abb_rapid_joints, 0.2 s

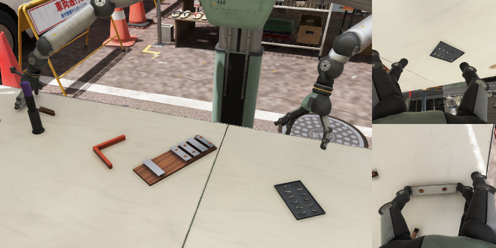R joints 64 60 -121 27 -34 8 -110, 429 -877 24, 9 -50 -86, -98 -19 1, 91, tips 0 -56 145, 23 80 144, 0 53 147, -23 85 142. L joints 80 73 -98 116 -51 -18 3, 524 327 142, 40 -14 -91, 52 85 9, 111, tips 0 66 145, 23 -103 129, 0 -63 147, -23 -102 129. Torso joints 769. Base. Camera 1524 218 808, -80 -24 -56, -29 96 1
T_ROB_R: MoveAbsJ [63.8,60.1,-120.6,26.9,-34.1,8.3,-110.3], vmax, fine, tool0;
T_ROB_R: g_MoveTo 90.9;
T_ROB_R: Set_thumb [0.0,-55.8,145.2];
T_ROB_R: Set_index [23.0,80.0,144.3];
T_ROB_R: Set_middle [0.0,52.7,146.8];
T_ROB_R: Set_ring [-23.0,85.0,142.5];
T_ROB_L: MoveAbsJ [80.2,73.4,-97.7,116.1,-51.1,-18.2,2.9], vmax, fine, tool0;
T_ROB_L: g_MoveTo 111.2;
T_ROB_L: Set_thumb [0.0,65.7,145.0];
T_ROB_L: Set_index [23.0,-102.7,128.9];
T_ROB_L: Set_middle [0.0,-63.2,147.0];
T_ROB_L: Set_ring [-23.0,-102.4,129.2];
Set_torso [769.0];
Set_base [0.0,0.0,0.0];

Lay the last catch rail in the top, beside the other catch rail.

T_ROB_R: MoveAbsJ [67.3,62.9,-120.5,31.8,-35.6,5.5,-111.5], vmax, fine, tool0;
T_ROB_R: g_MoveTo 75.9;
T_ROB_R: Set_thumb [0.0,-44.4,145.7];
T_ROB_R: Set_index [23.0,78.2,144.9];
T_ROB_R: Set_middle [0.0,33.8,146.5];
T_ROB_R: Set_ring [-23.0,89.2,139.9];
T_ROB_L: g_MoveTo 111.5;
T_ROB_L: Set_thumb [0.0,66.5,145.0];
T_ROB_L: Set_index [23.0,-103.7,127.8];
T_ROB_L: Set_middle [0.0,-63.5,146.9];
T_ROB_L: Set_ring [-23.0,-102.3,129.3];
Set_base [0.1,0.0,0.0];
